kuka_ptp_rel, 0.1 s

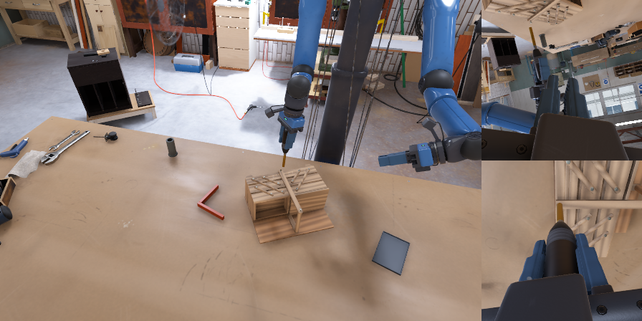R joints -2 13 102 -5 -111 -130, 517 -219 279, 7 -9 -99, 76 65 0, 33. L joints 7 37 57 63 -102 62, 632 91 359, -4 -88 -47, 88 -25 40, 10. Torso joints 841. Base. Camera 1379 -142 948, -72 -21 -67, -27 96 -1

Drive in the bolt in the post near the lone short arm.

R: GRIP(0.0)
L: GRIP(9.9)
